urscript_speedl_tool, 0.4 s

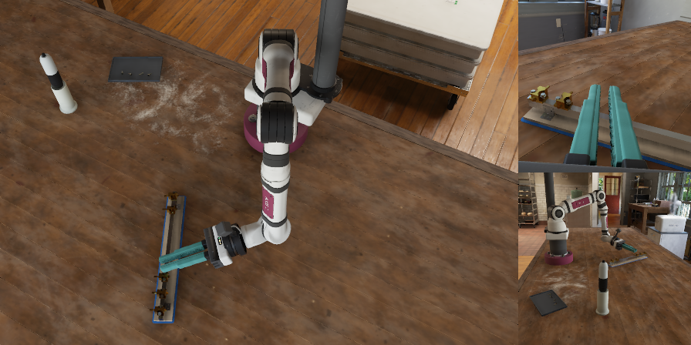R -208 1026 444, -95 20 -24, -25 1 97, 9. Camera 1848, -1 84 55, 100 1 0

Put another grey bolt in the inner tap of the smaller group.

speedl(in_tool([0.020, 0.174, 0.000, -0.97, -0.19, 0.25]), a=5)
rq_move(224)
